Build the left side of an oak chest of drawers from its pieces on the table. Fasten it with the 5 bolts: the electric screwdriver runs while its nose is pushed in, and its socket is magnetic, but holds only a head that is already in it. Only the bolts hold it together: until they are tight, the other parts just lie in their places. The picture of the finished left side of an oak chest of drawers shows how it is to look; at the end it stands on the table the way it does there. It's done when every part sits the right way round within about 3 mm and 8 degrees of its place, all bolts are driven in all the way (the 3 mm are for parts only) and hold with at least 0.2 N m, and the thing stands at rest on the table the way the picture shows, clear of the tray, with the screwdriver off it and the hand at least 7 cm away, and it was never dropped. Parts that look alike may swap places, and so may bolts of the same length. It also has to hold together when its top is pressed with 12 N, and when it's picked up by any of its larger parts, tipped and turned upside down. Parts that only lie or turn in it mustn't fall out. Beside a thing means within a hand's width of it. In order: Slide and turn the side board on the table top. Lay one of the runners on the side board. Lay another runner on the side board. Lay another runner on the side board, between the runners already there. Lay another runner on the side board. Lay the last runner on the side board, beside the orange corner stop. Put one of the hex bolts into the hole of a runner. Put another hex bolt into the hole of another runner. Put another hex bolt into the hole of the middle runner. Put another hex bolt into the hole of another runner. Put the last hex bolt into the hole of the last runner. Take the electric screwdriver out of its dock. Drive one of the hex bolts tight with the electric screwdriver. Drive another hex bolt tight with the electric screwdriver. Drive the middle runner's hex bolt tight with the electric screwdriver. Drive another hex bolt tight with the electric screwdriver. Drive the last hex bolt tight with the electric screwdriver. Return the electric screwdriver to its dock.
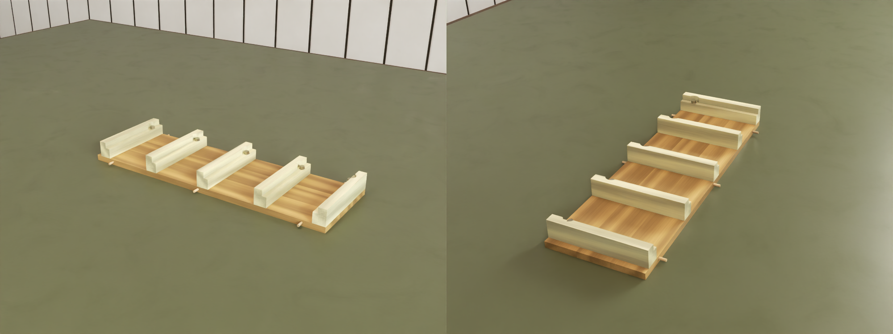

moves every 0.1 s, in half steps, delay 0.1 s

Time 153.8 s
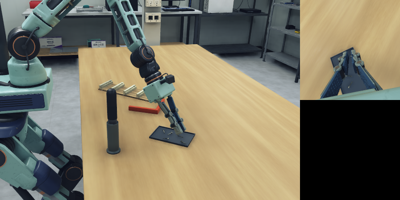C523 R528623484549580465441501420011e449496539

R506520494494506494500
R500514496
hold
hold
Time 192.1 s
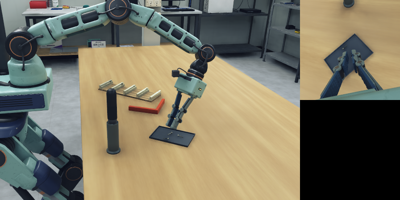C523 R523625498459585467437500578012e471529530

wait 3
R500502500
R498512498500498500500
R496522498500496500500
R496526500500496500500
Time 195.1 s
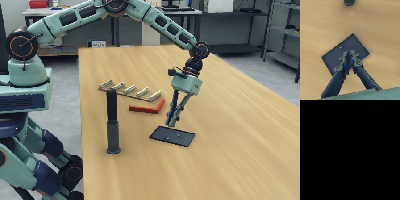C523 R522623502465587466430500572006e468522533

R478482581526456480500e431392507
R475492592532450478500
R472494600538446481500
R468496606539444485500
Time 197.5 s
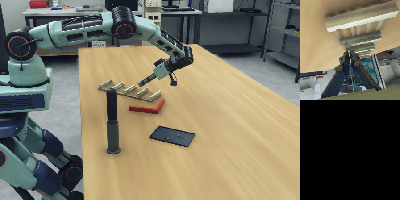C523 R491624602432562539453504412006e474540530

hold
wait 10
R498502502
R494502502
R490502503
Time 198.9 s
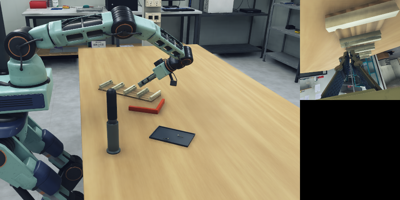C523 R491624602432562539453504412006e474539530

R490500503
R492500505
R492500505e501498492
R492502505
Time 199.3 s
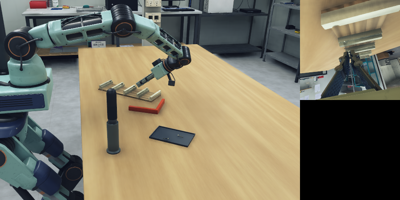C523 R488624603432562539453504412006e474538529

R492502503
R490502505
R490502505
R492502503
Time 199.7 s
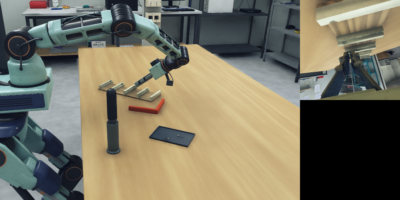C523 R486624604432562539453504412006e474538528

R492502503
R492504503
R496504502
R500504500
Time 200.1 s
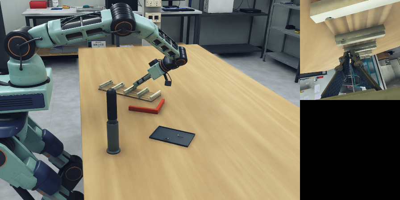C523 R485625604432562539453504412006e474537528

R500506500
R498506500
R498504500
R500504500
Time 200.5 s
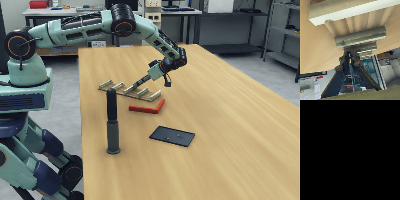C523 R484626604432562539453504412006e474537529

R500504500
R500506500
R502508500
R500500500
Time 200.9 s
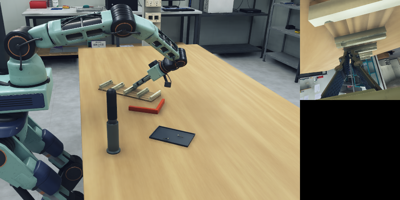C523 R484626604432562539453504412006e474538529

R500500500
hold
hold
hold
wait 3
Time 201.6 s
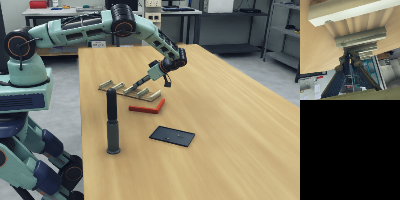C523 R484626604432562539453504412006e474538529

hold
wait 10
R500500502
R500498502
hold
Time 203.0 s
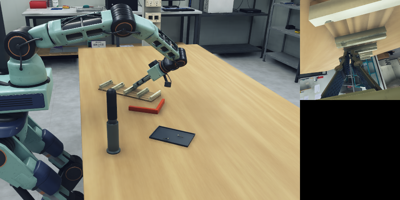C523 R485626605432562539453504412006e474538529

hold
hold
R500502500
hold
R500504500
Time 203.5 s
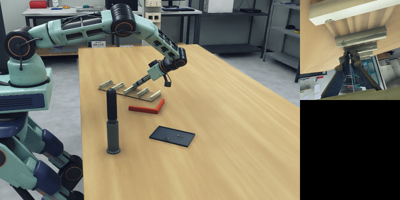C523 R484626605432562539453504412006e474538529

R500504500
R500504500
R500504500
R500506500
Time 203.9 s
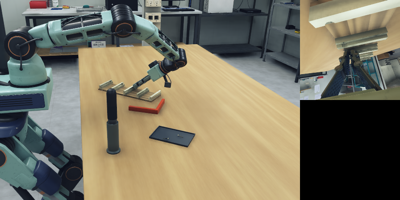C523 R484627605432562539453504412006e474538529

R500508500
hold
hold
hold
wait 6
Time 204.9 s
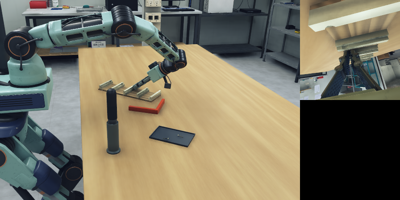C523 R484628605432562539453504412006e474539529

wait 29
R500500500500500500506
hold
hold
hold
hold
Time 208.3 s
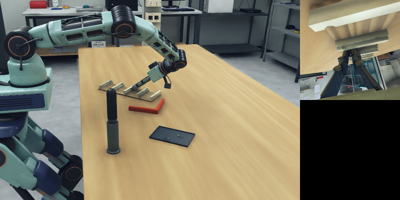C523 R484628605432562539453504412012e474539529

R500490500
R502476496500500498500
R507458481497500492500
R515448459491502485500
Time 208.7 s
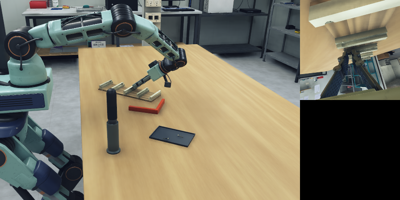C523 R485626604432562539453504412012e474537529

R525462434486502477500
R535484410480502468500
R537500403478502466500
R540504399479502464500
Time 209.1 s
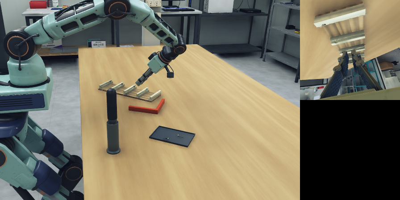C523 R490618591445577533452503412012e468519522

R540504399479502464500e460434475
R539502401479500464500
R539502401479500464500
R538500399477502464500
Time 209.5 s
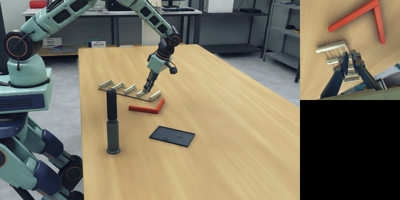C523 R498620569469593521451503413012e459504517

R536498398476502466500
R537498401478502466500
R539498401479502464500
R537498401477500464500
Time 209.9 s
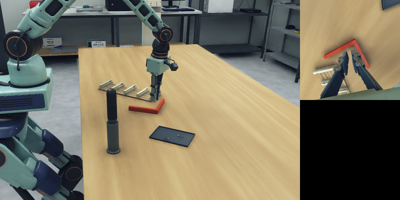C523 R507620546495600505450502413012e449492516

R537498401477500464500
R537500401477502464500
R537498401477502464500
R539496405479502464500
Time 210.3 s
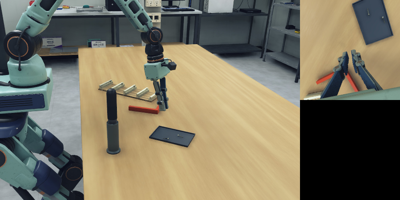C523 R515620524522597489450502413012e442486520

R536496414480500468500e501506570
R530498424482500473500
R525502432484502475500
R525512438484502477500
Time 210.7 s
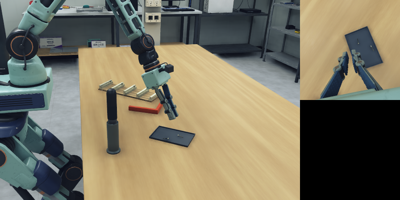C523 R523619505543587477450502413012e442487533

R524520444484500477500
R519522465489500483500
R509522487
R502516496496502498500
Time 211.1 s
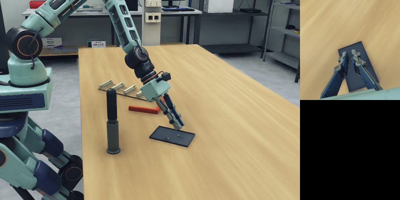C523 R527623494556577469450502413012e448503556

hold
hold
hold
hold
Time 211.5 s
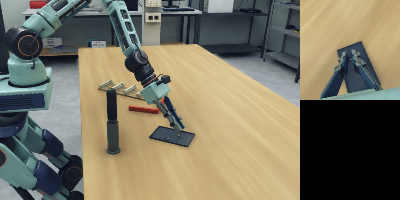C523 R527625493556576468449501414012e449507559

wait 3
R500504502
R502514502500498500500
R502522502
R500524502
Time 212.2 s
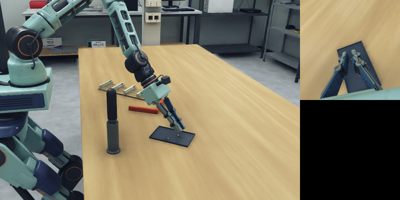C523 R527626493556576468450501413012e449508560

R500518502
R500512502
R500506500
R500504500
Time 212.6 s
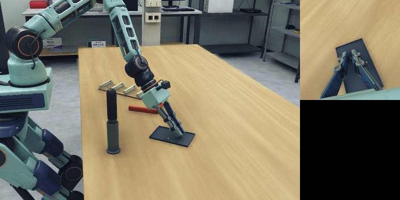C523 R528630494556576468450501413012e451512562

R500502500500500500488
hold
hold
hold
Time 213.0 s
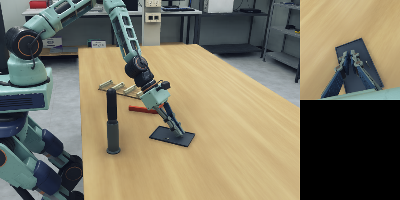C523 R527631494556576468450501413006e451512562

hold
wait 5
R500498500
R500488502
R500474506502500502500
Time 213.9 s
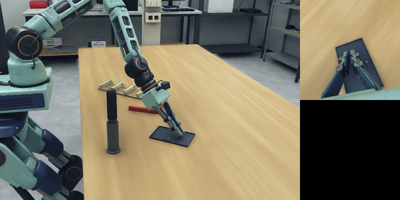C523 R527631494556576468450501413006e451512562

R494456522505500508500
R489450537509500517500
R486464551512500521500
R490478557512500521500
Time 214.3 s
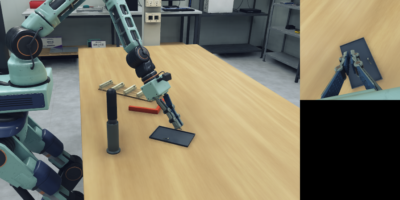C523 R526623499552581471450501413006e446498551

R491486562512500521500e487454379
R488490577518498527500e498476390
R483496593524498534500
R480498605525498538500
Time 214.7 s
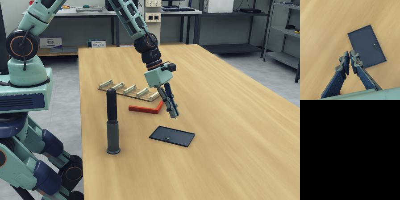C523 R523619513537591479450500414006e443487527

R478500607525498540500
R476500609527498540500
R476500609527498540500
R476502605525498540500
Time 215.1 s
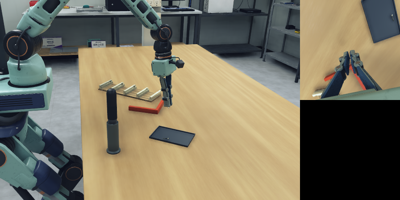C523 R518618536509600496451501413006e449491517

R476502605525500540500
R476500611525500538500
R478498611523498538500e553576510
R478498609523498538500
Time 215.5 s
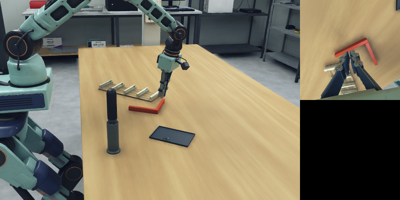C523 R513617559480597514451502413006e459503517

R478498605525498538500
R478500601523498536500
R479504591520498534500
R483516573516500529500
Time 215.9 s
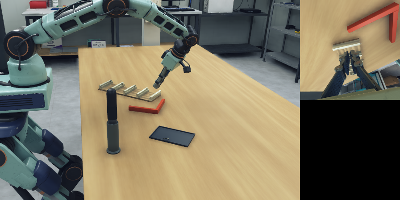C523 R508616581454584528452503412006e470522523

R488528549513500519500
R494534528509500511500
R497530512
R500518504
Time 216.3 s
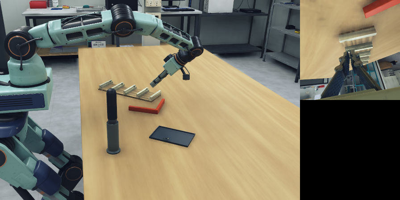C523 R506621593441573535453504412006e474539529

hold
hold
hold
hold
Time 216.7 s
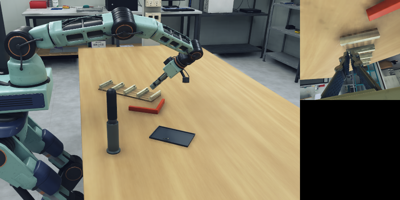C523 R506623593441572536452504412006e474540530

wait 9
R498502500
R496502502
R494502504
R492502505
R490502505
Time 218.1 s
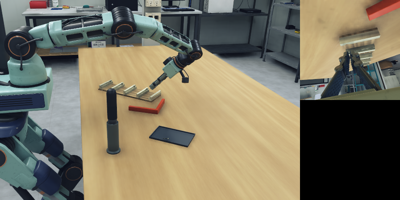C523 R505623594441572535452504412006e474540530

R492502505
R492502505
R492502505
R492502505
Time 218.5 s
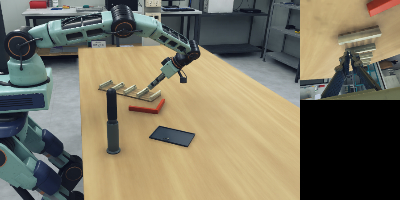C523 R503624595441572535452504412006e474538529

R492502503
R492504503
R494504502
R498506502
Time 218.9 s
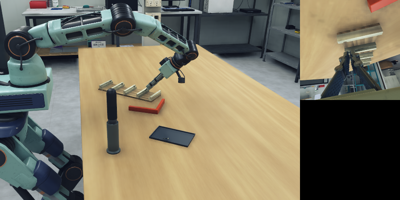C523 R501624596441573535452504412006e474537529

R500506500
R500506500
R500504500
R500504500
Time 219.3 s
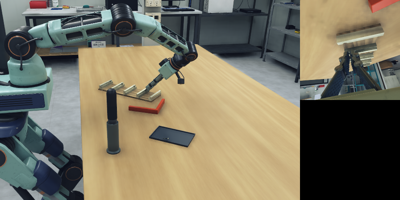C523 R501626596441572536452504412006e474537529

R500504500
R500504500
R500506500
R500508500
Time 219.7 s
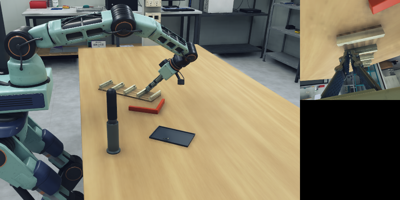C523 R501626596441572536452504412006e474538529

R500508500
R500506500
hold
hold
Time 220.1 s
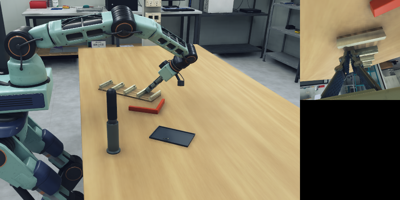C523 R501628596441572536452504412006e474539530

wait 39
R500500500500500500514
R500500500500500500506
hold
hold
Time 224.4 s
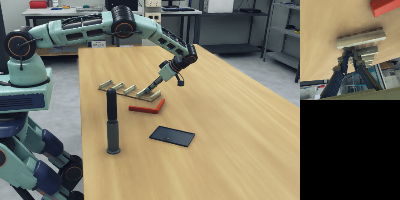C523 R501628596441573536452504412017e474539530

R500496500
R500486500
R500472496500496500500
R503460484498486498500
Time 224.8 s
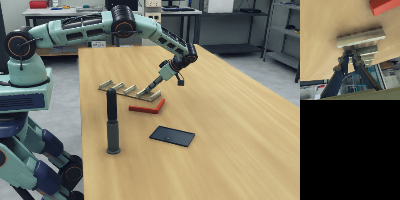C523 R501627596441572535452504412012e474538529

R506458470496474496500
R505470458497462492500
R506486446497452490500
R509496434495444488500
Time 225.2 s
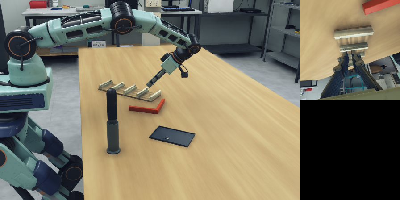C523 R501619590439575523469504405012e473536532

R511500429497438488500
R512502423499434486500
R512502421501432484500e490462495
R510500423501432484500
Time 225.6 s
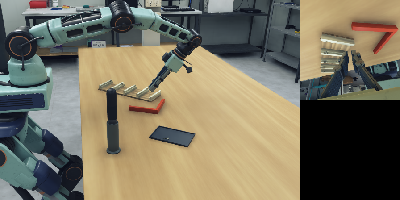C523 R504619574443582495514504401012e472534536

R512498425503432486500
R514498425505432486500
R516498423509432487500e479432458
R515498427511434489500
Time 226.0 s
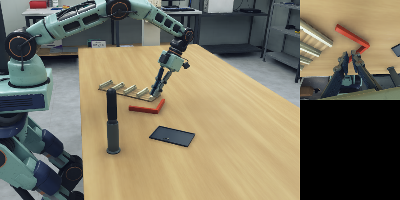C523 R506619557461588472562503422012e468521532

R515498427511434491500
R513498427511434491500
R511500427513434493500
R513500427514432495500e467454427
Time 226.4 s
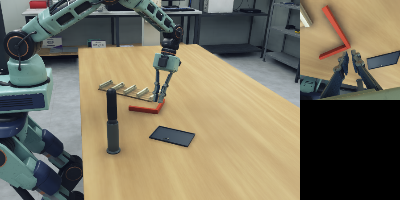C523 R510619540485593466592501462012e462507520

R515500427516432497500
R513500429516434499500
R509502428514434501500
R509502427514434503500
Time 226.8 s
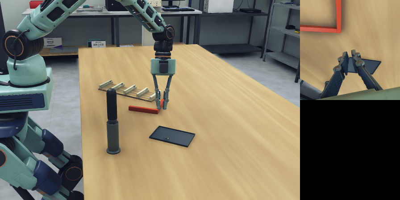C523 R513619524503597475599500512012e454498504

R512500425514432505500
R511500427513432509500e473516406
R511500429513434509500
R511500429511436509500
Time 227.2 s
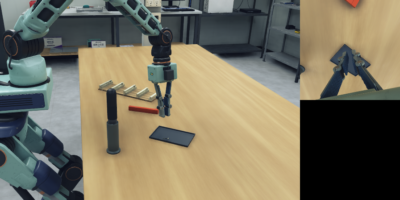C523 R516619508509599488580500560012e447498485

R509500432509438511500
R508500440507444511500
R506504450505454508500
R503510462504462506500
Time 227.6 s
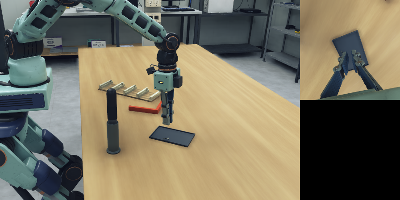C523 R518619494504600499545499589012e443506469

R502518472502472506500
R501524482500486504500
R500522494500494500500
hold
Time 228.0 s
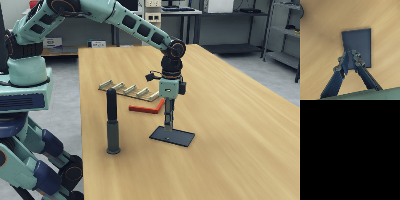C523 R519622487499600501526499597012e444512464

R500502500
hold
hold
hold
